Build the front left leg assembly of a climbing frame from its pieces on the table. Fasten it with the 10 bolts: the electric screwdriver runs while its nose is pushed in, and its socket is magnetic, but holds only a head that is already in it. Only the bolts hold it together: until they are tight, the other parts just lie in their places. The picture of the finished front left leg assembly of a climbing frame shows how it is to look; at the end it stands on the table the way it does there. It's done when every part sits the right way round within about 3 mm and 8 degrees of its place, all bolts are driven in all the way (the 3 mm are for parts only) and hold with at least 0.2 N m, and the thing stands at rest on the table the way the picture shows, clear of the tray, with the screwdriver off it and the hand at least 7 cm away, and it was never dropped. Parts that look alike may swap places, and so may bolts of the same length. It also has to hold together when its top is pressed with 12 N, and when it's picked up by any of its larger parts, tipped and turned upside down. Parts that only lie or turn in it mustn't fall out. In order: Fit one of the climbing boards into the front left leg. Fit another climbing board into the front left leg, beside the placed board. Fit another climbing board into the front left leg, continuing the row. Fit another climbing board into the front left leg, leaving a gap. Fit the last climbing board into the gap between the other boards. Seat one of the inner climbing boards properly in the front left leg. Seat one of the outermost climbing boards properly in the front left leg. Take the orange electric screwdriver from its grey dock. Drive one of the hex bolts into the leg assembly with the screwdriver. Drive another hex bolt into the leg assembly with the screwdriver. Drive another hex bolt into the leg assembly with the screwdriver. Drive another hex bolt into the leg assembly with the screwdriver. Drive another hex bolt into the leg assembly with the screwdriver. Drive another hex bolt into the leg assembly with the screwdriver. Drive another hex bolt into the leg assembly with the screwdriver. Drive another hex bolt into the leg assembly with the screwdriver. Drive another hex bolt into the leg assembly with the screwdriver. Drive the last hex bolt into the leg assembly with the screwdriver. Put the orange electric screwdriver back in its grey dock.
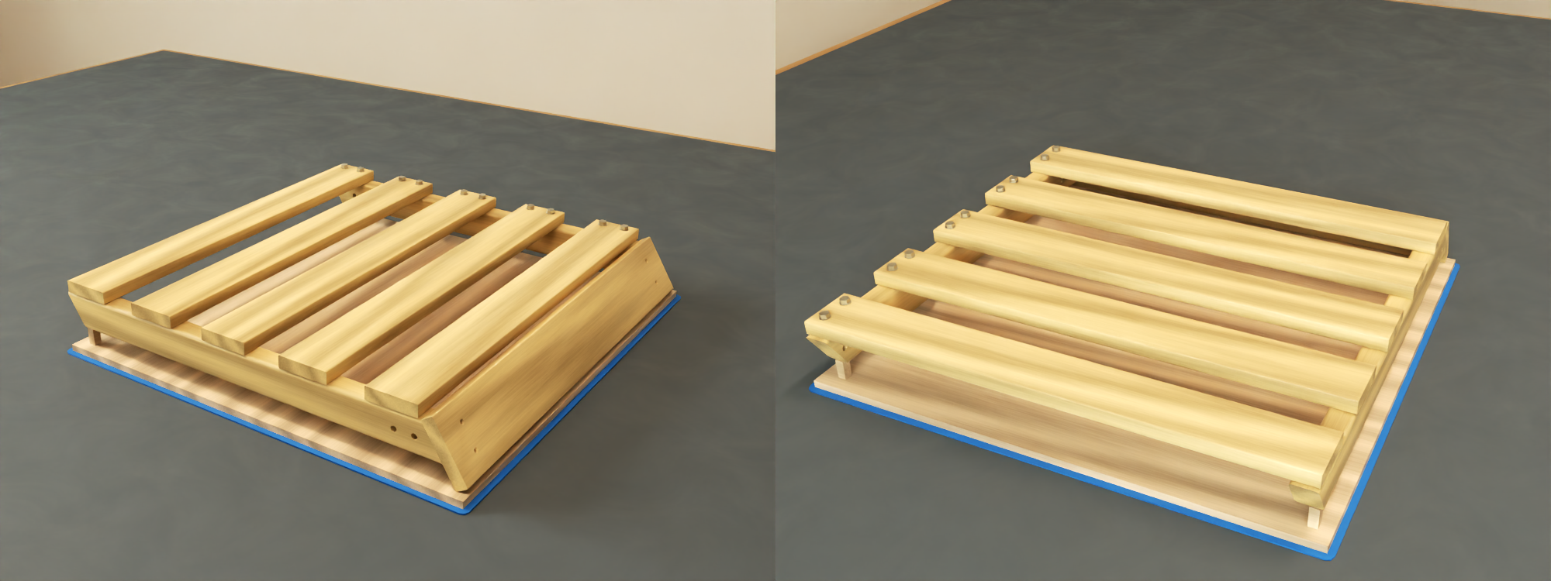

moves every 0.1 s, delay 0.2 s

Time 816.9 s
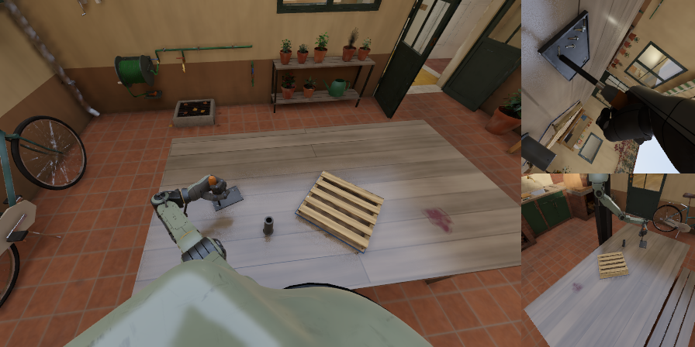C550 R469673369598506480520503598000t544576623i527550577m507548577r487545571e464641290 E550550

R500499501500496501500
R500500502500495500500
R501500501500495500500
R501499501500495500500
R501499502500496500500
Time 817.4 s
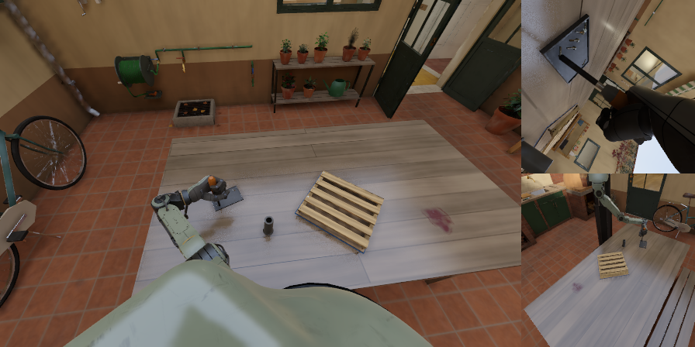C550 R469673370599506487512503599000t544576623i527550577m507548577r487545571e467645286 E550550

R501499502501496501500i501507493
R501500502501495501500
R501500502500495500500
R500499501500495500500
R500499502500495500500
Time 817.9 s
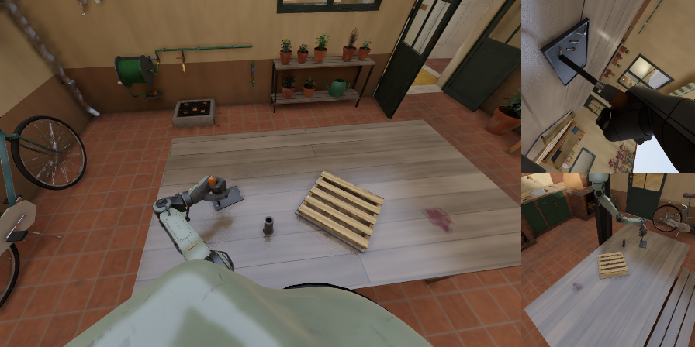C550 R470673372600506496504503600000t544576623i527550577m507548577r487545571e470649282 E550550

R501499502500495500500
R501500502500495501500
R501500502500495501500m500505496
R500500502500495500500
R500499502501494500500
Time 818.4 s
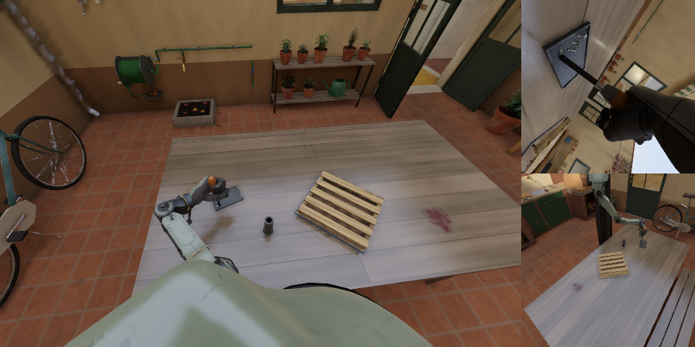C550 R470673373600506505494504600000t544576623i527550577m507548577r487545571e474653278 E550550

R500499502501494500500
R500500502500495500500
R500500503500495501500
R501499503500495501500
R501499503500495500500
